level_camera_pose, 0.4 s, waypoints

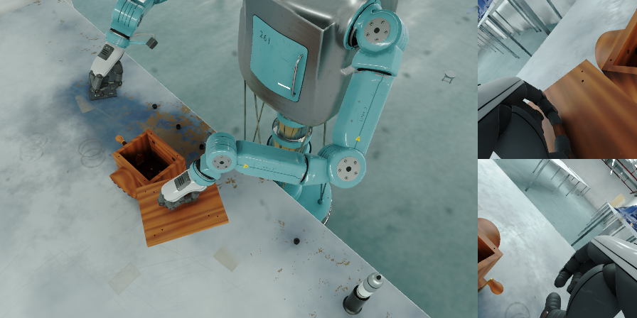R -358 801 820, -11 98 -15, -59 -18 -78, 3, tips 18 34 107, 18 60 108, 6 43 74. L -140 884 508, -3 100 2, 93 2 37, 5, tips 18 -32 107, 20 -60 109, 6 -45 63. Base. Camera 1042, 1 80 59, 100 -1 0
R410700455489598485441482422003t500500500i500500500m500500500 L465721377497600502593502537005t500500500i500500500m500500500 B500500500

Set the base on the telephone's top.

R411700455489598485441482422003 L459714384498600504598501519000t502489494i500512493m500501501
